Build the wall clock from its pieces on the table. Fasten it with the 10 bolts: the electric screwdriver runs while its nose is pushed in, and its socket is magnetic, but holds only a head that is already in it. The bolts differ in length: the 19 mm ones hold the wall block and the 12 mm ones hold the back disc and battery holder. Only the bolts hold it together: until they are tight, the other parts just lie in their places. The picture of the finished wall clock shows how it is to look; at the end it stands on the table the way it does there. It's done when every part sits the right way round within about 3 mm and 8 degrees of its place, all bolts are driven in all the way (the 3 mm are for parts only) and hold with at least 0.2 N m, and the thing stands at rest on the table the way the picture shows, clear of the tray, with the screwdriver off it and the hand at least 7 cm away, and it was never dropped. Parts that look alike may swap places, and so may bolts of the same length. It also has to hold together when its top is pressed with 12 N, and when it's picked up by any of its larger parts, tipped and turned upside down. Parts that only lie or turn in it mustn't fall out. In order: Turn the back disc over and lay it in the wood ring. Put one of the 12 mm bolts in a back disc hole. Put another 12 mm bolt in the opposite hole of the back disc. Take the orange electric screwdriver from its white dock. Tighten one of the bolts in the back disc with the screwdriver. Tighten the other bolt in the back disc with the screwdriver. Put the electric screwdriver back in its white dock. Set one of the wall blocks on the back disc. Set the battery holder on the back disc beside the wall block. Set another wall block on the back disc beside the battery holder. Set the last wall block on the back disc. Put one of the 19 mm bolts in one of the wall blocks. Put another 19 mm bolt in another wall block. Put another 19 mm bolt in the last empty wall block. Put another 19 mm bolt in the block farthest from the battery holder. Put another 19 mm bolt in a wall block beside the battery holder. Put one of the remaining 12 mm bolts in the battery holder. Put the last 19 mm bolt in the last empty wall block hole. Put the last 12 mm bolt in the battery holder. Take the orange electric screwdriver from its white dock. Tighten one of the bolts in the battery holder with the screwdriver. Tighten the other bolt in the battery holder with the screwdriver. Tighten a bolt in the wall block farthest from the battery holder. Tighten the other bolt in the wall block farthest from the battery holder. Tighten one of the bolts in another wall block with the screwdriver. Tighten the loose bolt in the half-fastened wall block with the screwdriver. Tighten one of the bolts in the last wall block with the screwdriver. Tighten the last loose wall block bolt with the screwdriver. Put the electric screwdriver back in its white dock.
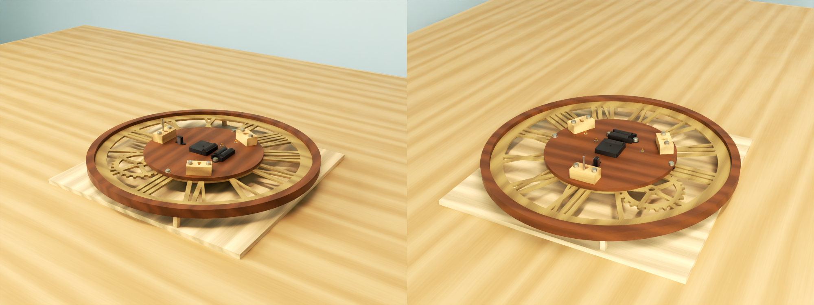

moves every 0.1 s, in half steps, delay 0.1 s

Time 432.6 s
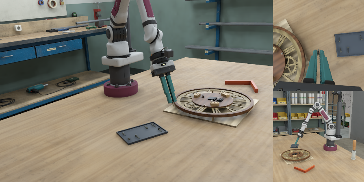C518 R528589481522590463405511471006

R522498520511508499500
R526498526514510498500
R532498531518514499500
R540496537524516499500
R542494544528520500500
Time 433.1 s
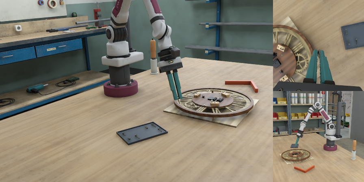C518 R534588487518594473402514483006

R542494547531522500500
R538496546532522498500
R536498544532522498500
R533498545534520499500
R532496544534520499500
